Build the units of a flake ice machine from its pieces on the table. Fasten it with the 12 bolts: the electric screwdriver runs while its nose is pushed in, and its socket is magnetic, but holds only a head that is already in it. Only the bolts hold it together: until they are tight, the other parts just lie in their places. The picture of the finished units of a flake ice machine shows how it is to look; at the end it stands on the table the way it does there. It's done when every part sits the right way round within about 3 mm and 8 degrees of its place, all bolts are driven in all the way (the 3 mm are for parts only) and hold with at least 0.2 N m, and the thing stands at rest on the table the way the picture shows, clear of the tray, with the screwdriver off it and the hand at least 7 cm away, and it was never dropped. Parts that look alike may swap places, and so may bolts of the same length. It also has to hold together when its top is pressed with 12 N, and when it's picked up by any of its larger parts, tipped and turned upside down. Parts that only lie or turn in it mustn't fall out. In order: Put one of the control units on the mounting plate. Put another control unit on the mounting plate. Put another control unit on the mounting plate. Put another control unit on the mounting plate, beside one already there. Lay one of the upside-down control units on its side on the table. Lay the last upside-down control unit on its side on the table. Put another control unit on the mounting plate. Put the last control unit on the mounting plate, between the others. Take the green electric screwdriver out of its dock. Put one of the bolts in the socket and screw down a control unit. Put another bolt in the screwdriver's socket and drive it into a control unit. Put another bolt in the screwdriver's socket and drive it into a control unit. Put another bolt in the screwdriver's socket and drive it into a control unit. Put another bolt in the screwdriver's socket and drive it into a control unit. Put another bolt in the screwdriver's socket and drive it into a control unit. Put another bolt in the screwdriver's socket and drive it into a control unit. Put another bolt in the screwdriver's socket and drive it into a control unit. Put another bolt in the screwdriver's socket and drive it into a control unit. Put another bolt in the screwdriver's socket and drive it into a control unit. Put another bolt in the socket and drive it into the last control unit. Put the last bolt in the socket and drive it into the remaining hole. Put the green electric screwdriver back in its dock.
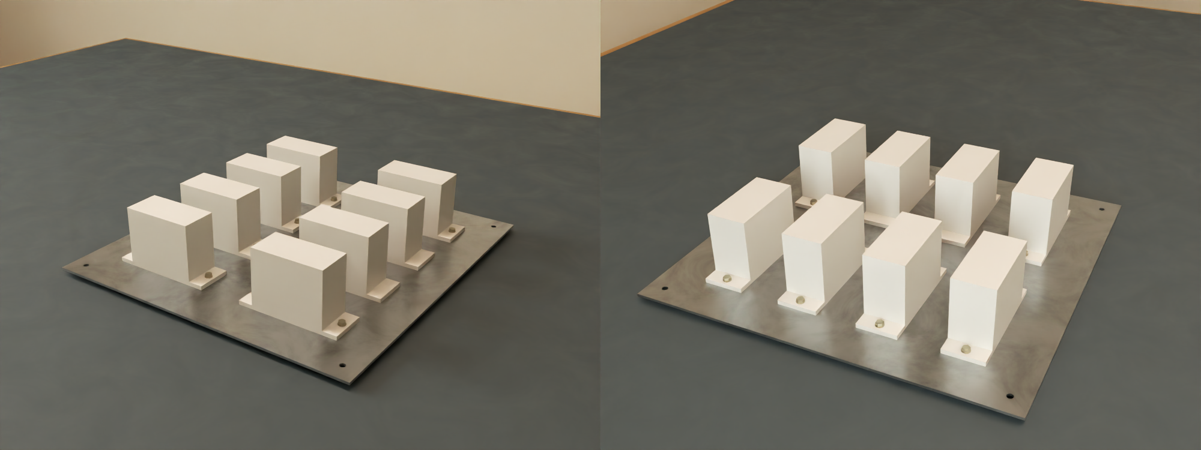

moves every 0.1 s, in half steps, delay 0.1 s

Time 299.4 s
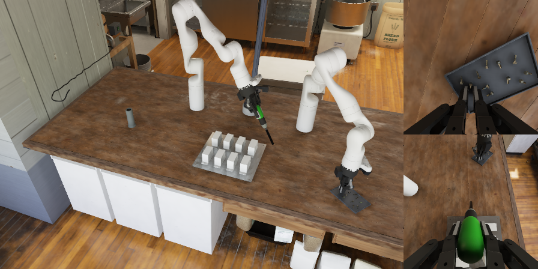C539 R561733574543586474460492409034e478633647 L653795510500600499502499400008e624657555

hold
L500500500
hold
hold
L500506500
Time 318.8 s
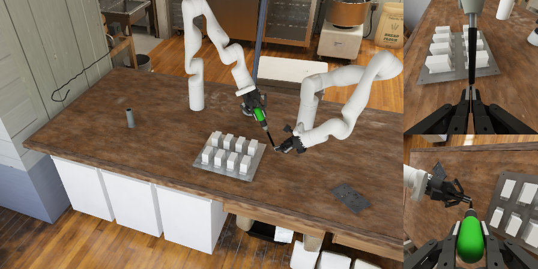C539 R565734573542586473412547512034e489631651 L585772558436566540552499585001e683666559

R500500500515530492500
R500500500510520494500
hold
hold
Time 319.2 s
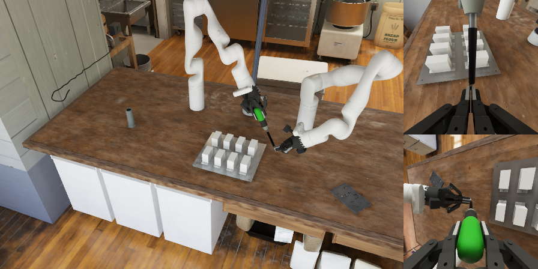C539 R565734572542586473419549531034e490631652 L585772558436566540552499585001e683666559

R500500500500500500500
L500498500
hold
hold
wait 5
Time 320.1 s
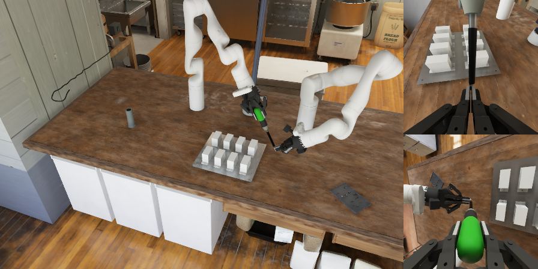C539 R565734572542586473419550531034e490631652 L585772558436566540552499585001e683665559

hold
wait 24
R500496500
R500494500
R502494496
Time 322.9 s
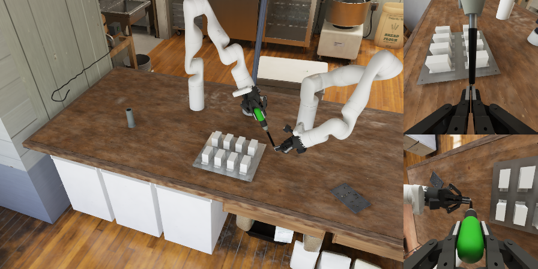C539 R565734572542587473419549531034e490631652 L585772558436566540552499585001e683665559

R503496495
R503500495
R504504497
R503504499495490502500
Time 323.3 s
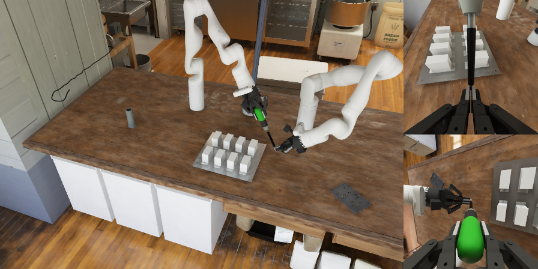C539 R565734571542587473419549531034e491631651 L585772558436566540552499585001e683665559

R502502501490478506500
R500500500486472509500
R500500500486470509500
R499502502485468508500
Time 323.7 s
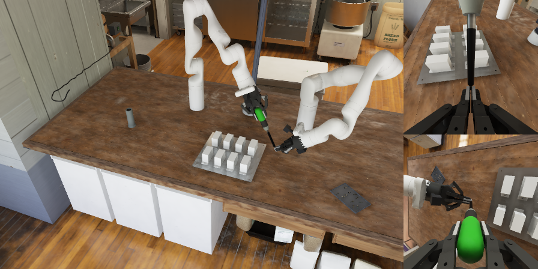C539 R565734572542587473412546511034e490631651 L585772558436566540552499585001e683665559

R499502502484468509500
R499500502484468509500
R500498500485470510500
R498500499486470509500
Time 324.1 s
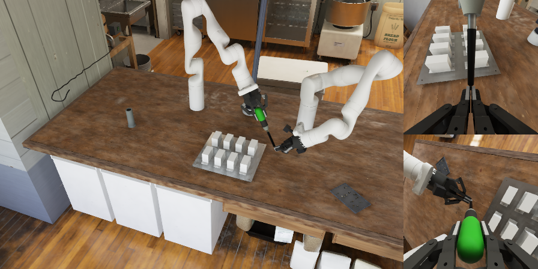C539 R565734573543586473410540486034e488631650 L585772558436566540552499585001e683665559

R498500499484468509500
R497498501484468509500
R498498499485470510500
R500500500485470510500
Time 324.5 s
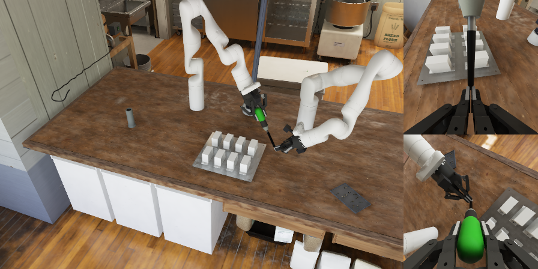C539 R565735573543586473413531461034e486632649 L585772558436566540552499585001e683665559

R498502499484470509500
R498502499484470509500
R501500498485470510500
R501500498485468510500
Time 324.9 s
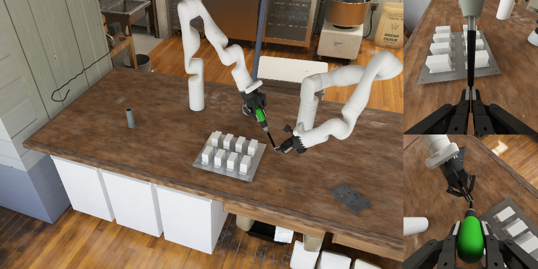C539 R564735573543586473423520440034e484632647 L585772557436566540552499585001e683665559

R501500498484468509500
R500500500484470509500
R500500500484470509500 L499498502500502500500
R498500499484470509500
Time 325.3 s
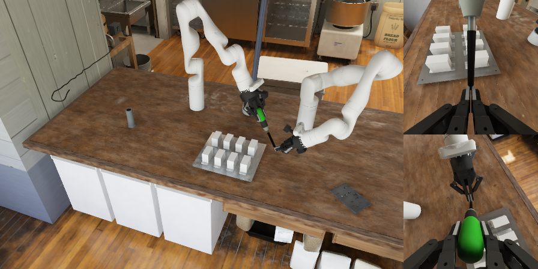C539 R564736573543586473438507422034e482633646 L585772558436566540552499585001e683665559

R499500497484470509500
R501500498484470509500
R500500500484470509500
R500498500488480505500
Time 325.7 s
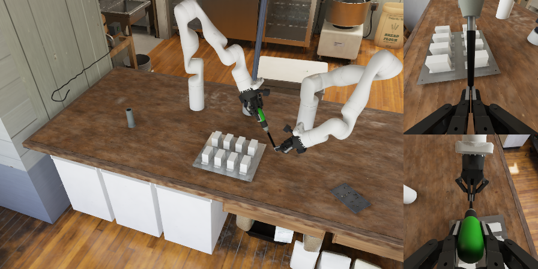C539 R563736573544586474457494410034e479634645 L585772558436566540552499585001e682665559

hold
hold
R501500498499500502500
hold
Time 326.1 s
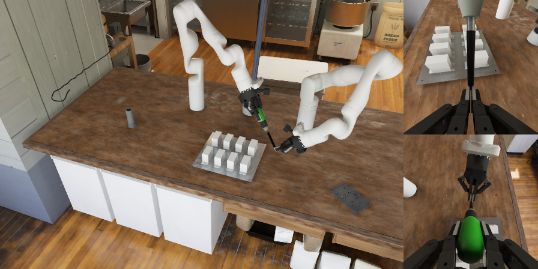C539 R563736573544586474460493408034e479634644 L585772558436566540553499585001e682665559

hold
hold
Re516492513
hold
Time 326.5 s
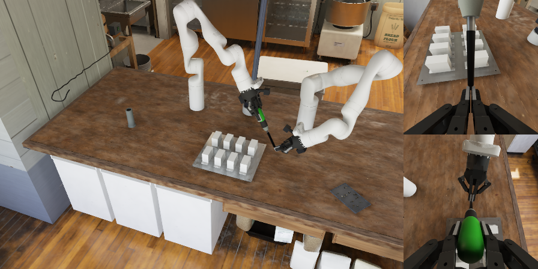C539 R563736573544586474461493408034e480634644 L585772558436566540552499585001e682665559

hold
hold
hold
hold
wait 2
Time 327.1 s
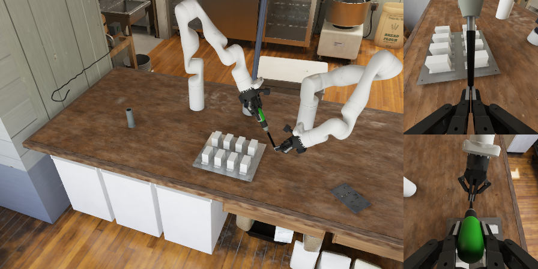C539 R563736573544586474461493408034e481634645 L585772558436566540553499585001e682665559

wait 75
L500500500500500500505
hold
hold
hold
R499494502498500499500 L504502497
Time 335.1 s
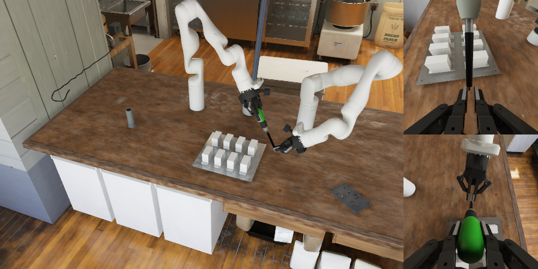C539 R563736572543586474460492409034e481634645 L585772558436566540553499585011e682665559

R489486503 L516502491
R475478505 L531504480
R454480498502500501500 L552502466504496497500
R433488489505500507500 L565504455508490493500
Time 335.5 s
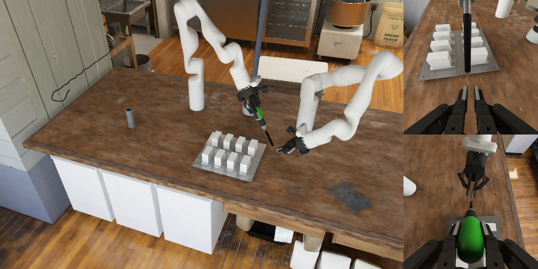C539 R558733573543586473460492409034e478632649 L591772554436566540552498586011e685666560

R412494483510500512500 L567508450518478483500
R404498481513500518500 L560510455527466471500
R397502477515500524500 L547508464531460467500
R397500477516500525500 L537504470531456467500
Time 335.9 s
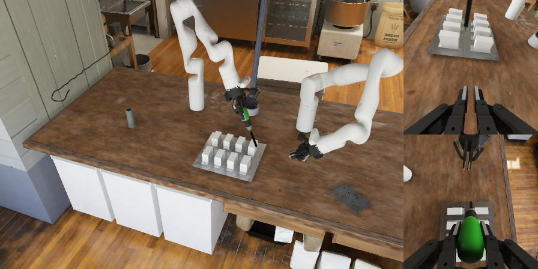C539 R539732569532593481461494408034e475633647 L604774545440570538530476592011e683663561

R396500479516500525500 L529504475529456466500
R396500479516500525500 L529504475527456467500
R396500479516500525500 L528504477528456469500
R399502478514500525500 L530504477526454468500
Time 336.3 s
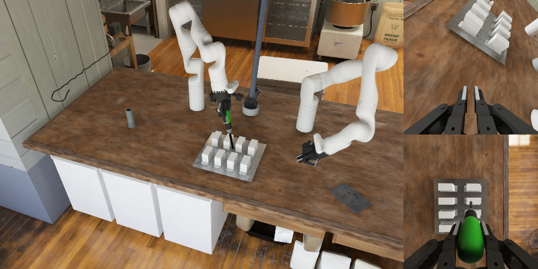C539 R517732565516598492462498408034e474637640 L610775539445576534492454588011e674657562

R403502478513500523500 L527502478525454470500
R411504480512500520500 L526502477522454471503
R425514483509500514500 L527504478522454471503
R443528488505500507500 L526504477521454473503
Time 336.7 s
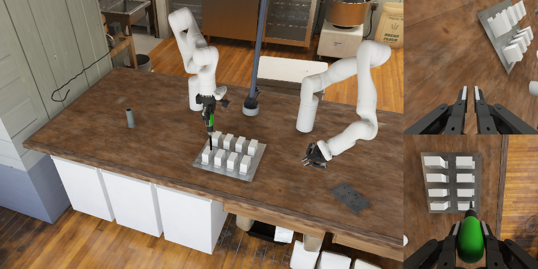C539 R499733561503600500462501407034e473641633 L615776534451581531454446570013e666653563

R466544496 L529504479521452473495
R486552501 L529504479519452474500
R499554506 L526504480518452475500
R500548504 L527504478518452475500
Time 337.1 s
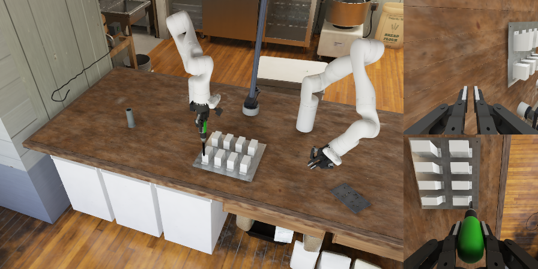C539 R495743561501600501462501407034e471643631 L622777530456586526424449540007e660651563

R500538504 L526502477518450475500
R499524502 L526500477515450476500
R500510500 L527502478515450476500
L526504480514450478500
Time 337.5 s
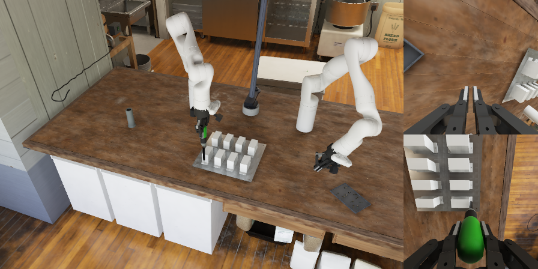C539 R495749561501600501462501408034e471644630 L628777525462590522408461503007e653649563

L524504481514450478500
L526504480512450477500
L526504477511450479500
L527504476510448481500
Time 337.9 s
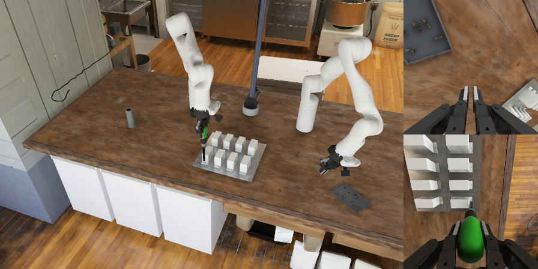C539 R495749561501600501462501407034e471644630 L633778521469593518409476466007e647649562

L526504477509448480500
L526506480509448480500
L525504479508448481500
L527504478507446483500
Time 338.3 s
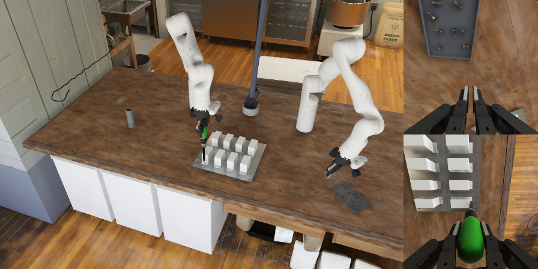C539 R495749561501600501462501407034e471644630 L639779516476596514427491433007e641649561

L526504480505446482500
L527504478505446482500
L526504477504446484500
L527504478504446484500
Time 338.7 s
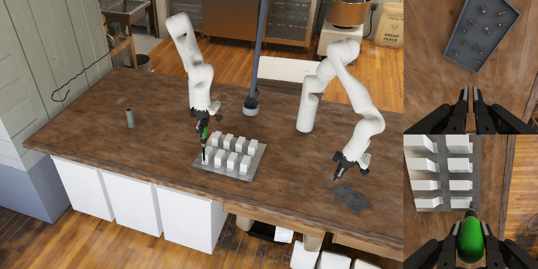C539 R495749561501600501462501407034e471644630 L644780512483598509458501409007e635651560

L526504480501444485500
L525504479500444487500
L529504479499444486500
L530504477499444486500
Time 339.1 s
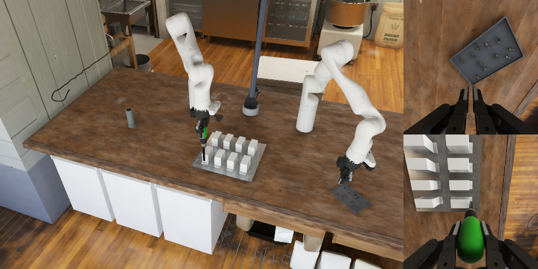C539 R495749561501600501462501407034e471644630 L650780508491599504498504400007e630652559

L532504474498444487500
L539506469498444487500
L543512466497450489500
L543520466498458492500
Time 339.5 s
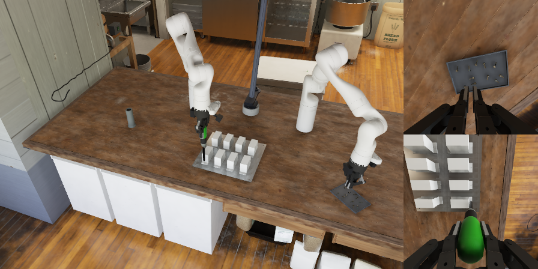C539 R495749561501600501462501407034e471644630 L658781502498600500537501407007e625657555

L537534472498476495500
L525540479
L514540491
L506528497
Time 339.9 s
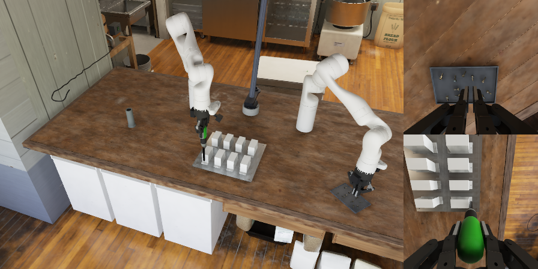C539 R495749561502600501462501407034e471644630 L664789498501600500547500412007e627663549

L500514500
hold
hold
hold
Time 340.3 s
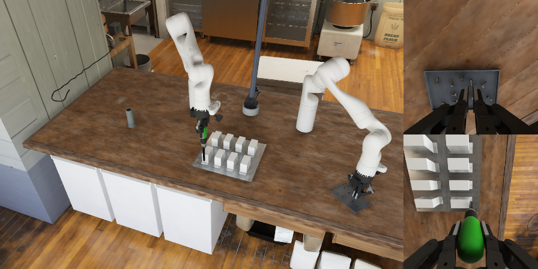C539 R495749561501600501462501407034e471644630 L664791498501600499547499412007e627664549

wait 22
R500500500
R502504501
R504506500
R504508500
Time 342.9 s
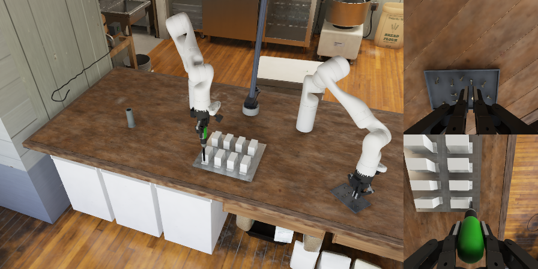C539 R495750561502600501462501408034e471644629 L664791498501600499547499411007e627664549

R503506499
R500506500
R500506500
hold
